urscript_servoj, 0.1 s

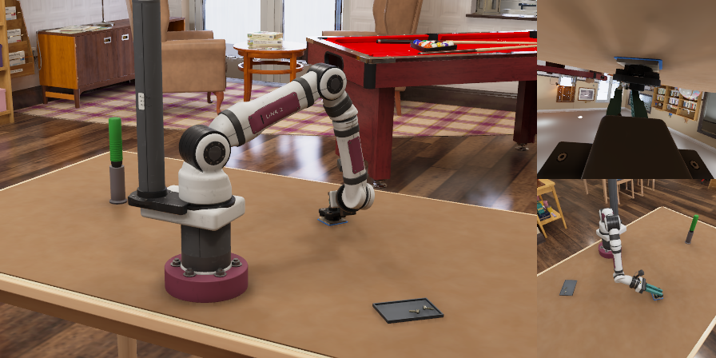R joints 32 63 103 87 76 -11, 510 -70 50, 77 53 -35, -59 81 -6, 13. Camera -1351 -843 701, 85 44 -28, 46 -89 1
servoj([0.5542, 1.1012, 1.7908, 1.5132, 1.3250, -0.1851])
rq_move(213)

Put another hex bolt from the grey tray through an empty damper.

servoj([0.5651, 1.0616, 1.8108, 1.4846, 1.3099, -0.1630])
